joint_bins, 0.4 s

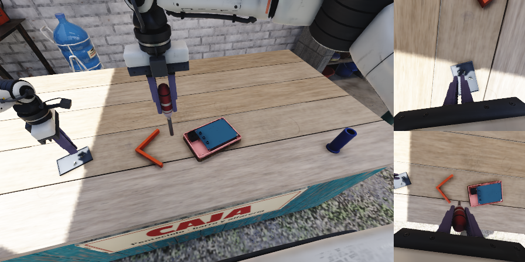R joints 108 6 -101 69 -70 88 61, 512 -3 247, 1 0 -100, 0 -100 0, 30. L joints 83 39 -101 53 -85 74 -58, 584 372 43, -1 -1 -100, -95 -32 1, 8. Torso joints 353. Base. Camera 146 -15 558, 64 -13 -76, -20 -98 0

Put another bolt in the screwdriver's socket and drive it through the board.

128 128 128 128 128 128 128 1 123 125 128 122 128 123 125 18 128 128 128 128
